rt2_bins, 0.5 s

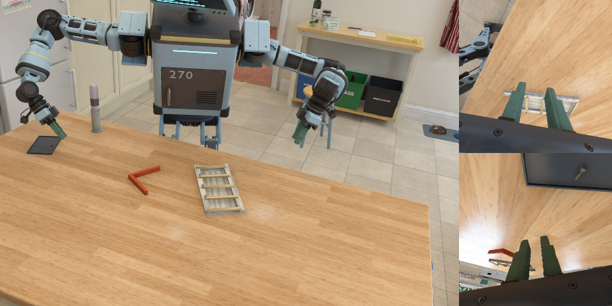R 247 -510 837, 21 60 -77, -94 -9 -32, 17. L 422 383 951, 0 -35 -94, 100 -3 1, 30. Base. Camera 1827 -47 1665, -87 11 -48, 8 99 8

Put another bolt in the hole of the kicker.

0 103 76 127 138 169 71 216 128 128 128 128 128 128 186 128 128 128
